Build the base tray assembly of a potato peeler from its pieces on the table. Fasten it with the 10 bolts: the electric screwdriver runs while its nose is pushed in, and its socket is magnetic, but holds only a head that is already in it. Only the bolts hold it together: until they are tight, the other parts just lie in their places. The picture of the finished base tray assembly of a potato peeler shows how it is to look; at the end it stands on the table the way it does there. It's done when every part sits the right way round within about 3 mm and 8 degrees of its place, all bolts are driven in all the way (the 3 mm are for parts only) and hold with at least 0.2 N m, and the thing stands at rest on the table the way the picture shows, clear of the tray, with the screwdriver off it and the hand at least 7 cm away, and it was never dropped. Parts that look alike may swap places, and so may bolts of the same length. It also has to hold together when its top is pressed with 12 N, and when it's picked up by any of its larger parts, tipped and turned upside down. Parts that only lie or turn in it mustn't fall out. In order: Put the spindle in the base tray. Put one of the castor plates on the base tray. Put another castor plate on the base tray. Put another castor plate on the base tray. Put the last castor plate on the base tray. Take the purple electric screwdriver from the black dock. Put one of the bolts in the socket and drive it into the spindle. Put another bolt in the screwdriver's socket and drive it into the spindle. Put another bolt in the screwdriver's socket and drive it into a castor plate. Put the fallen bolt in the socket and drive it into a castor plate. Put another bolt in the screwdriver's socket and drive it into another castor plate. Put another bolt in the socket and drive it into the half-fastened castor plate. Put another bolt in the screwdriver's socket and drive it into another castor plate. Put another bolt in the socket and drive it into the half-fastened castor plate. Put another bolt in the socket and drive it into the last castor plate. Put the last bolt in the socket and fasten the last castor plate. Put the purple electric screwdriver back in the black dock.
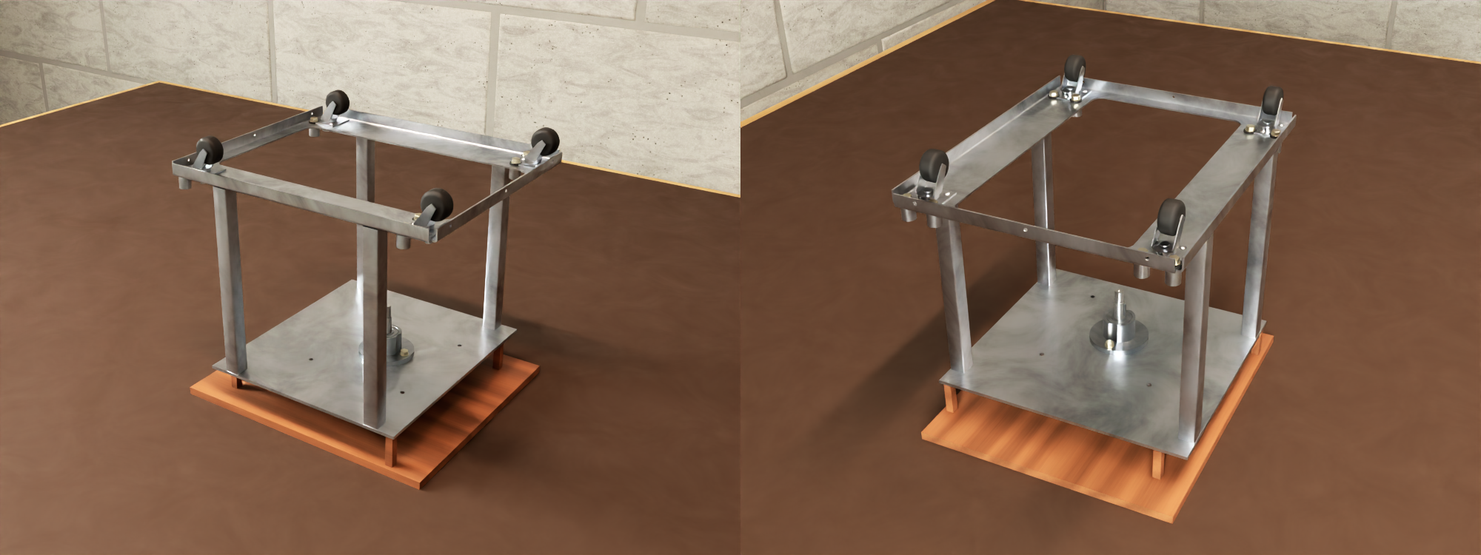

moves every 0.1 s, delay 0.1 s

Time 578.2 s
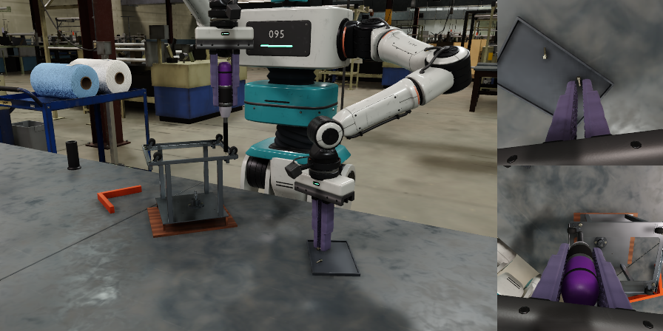C517 R491538501500600500401500484032e452452563 L547614467504600503433500575009e611516480

hold
L500501501500500500491
hold
hold
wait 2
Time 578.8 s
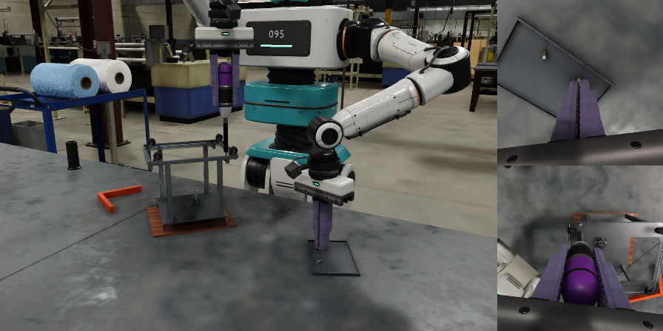C517 R491538501500600500401500484032e452452563 L547614467504600503433500575002e611516480

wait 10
R500500500
R499502500
R499502500
R500501500
